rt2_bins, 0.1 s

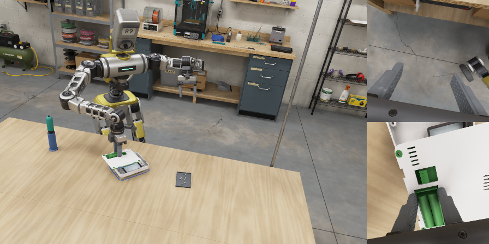R 532 -243 95, 6 -3 -100, 100 3 6, 34. L 381 281 265, 21 0 -98, -72 -67 -16, 77. Base. Camera 1744 -741 1036, -70 52 -49, 55 83 9

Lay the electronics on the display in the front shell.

0 129 116 129 129 130 128 200 128 128 128 128 128 128 75 128 128 128
